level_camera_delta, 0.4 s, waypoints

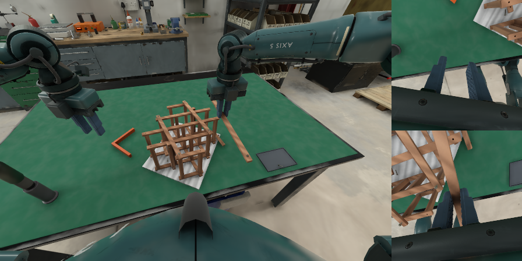R 93 312 398, 0 100 0, 97 0 24, 13. L -290 285 291, 0 100 1, 98 0 -18, 32. Base. Head 0 45. Camera 558, 0 71 71, 100 0 0

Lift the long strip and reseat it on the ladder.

R499500501500500500487 L499501501500500500500 B535519587 E500500
